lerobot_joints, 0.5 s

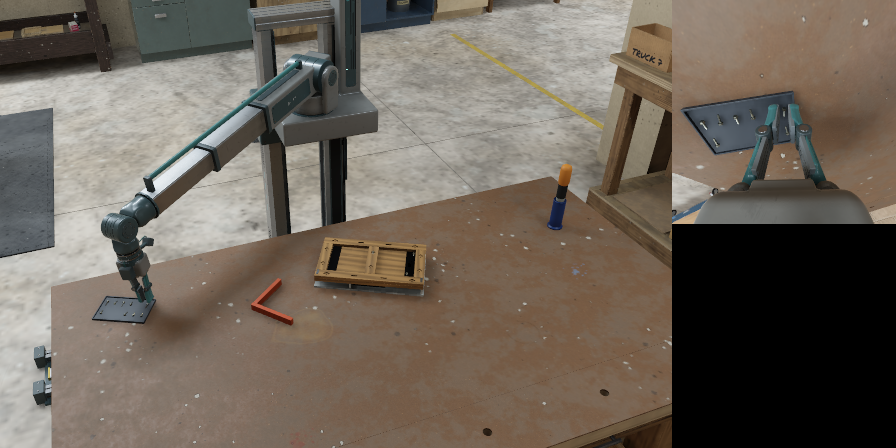R joints 50 83 226 226 7 -85 -21, 651 -664 33, 6 10 -99, 48 87 12, 11. Torso joints 640. Base. Camera 2134 -567 1209, -79 25 -56, 31 95 -2
{"j1.pos": 49.6, "j2.pos": 83.0, "j3.pos": 226.0, "j4.pos": 225.8, "j5.pos": 6.8, "j6.pos": -85.3, "j7.pos": -21.2, "grip.pos": 12, "t1.pos": 640.4, "forward.pos": 0.0, "left.pos": 0.0, "turn_left.pos": 0.0}

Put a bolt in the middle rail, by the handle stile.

{"j1.pos": 49.6, "j2.pos": 82.1, "j3.pos": 225.6, "j4.pos": 225.4, "j5.pos": 6.8, "j6.pos": -84.4, "j7.pos": -20.3, "grip.pos": 12, "t1.pos": 640.4, "forward.pos": 0.0, "left.pos": 0.1, "turn_left.pos": 0.0}
